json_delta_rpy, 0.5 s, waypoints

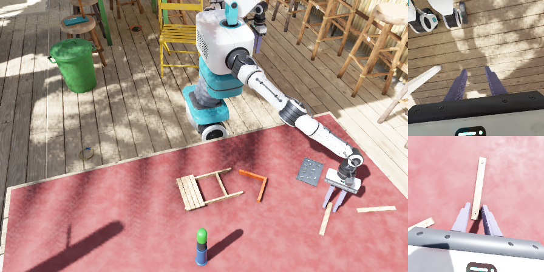R 279 -774 16, -23 -22 -95, -70 71 0, 32. L 371 280 169, 0 0 -100, -1 100 0, 49. Base. Camera -470 -1289 1186, 22 66 -72, 95 -30 1

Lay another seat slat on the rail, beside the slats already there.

{"right": {"position": {"x": 4.2, "y": 1.4, "z": 0.0}, "grip": 0.00}}
